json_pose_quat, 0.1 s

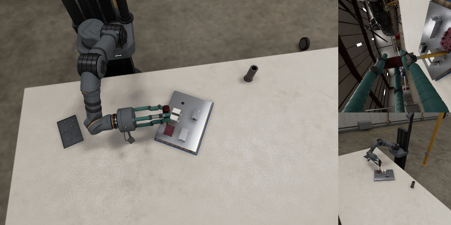R 583 313 174, 0 100 0, 50 0 -86, 45. Base. Camera 935 288 1002, -40 4 -92, 14 99 -2
{"arm": {"position": [0.583, 0.313, 0.174], "rotation": [0.683, -0.682, -0.183, -0.184], "gripper": 0.045}, "base": [0.000, 0.000, 0.000]}

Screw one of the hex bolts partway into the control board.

{"arm": {"position": [0.582, 0.313, 0.173], "rotation": [0.684, -0.682, -0.182, -0.185], "gripper": 0.030}}
